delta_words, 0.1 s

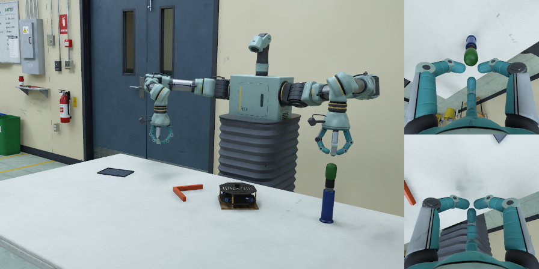R -187 388 1808, 1 100 0, 10 0 100, 10, tips 0 -13 133, 11 7 133, -11 6 133. L 455 299 1297, -1 100 0, -68 0 74, 26, tips 0 21 132, 18 -11 132, -18 -10 132. Base. Camera 538, 1 18 98, 100 -3 0

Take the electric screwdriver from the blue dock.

R right 0 tipaway 0 open 1t500500500i500500500m500500500 L down 1 near 1 tipaway 0 open 7t500506500i505497500m495497500 B500500500
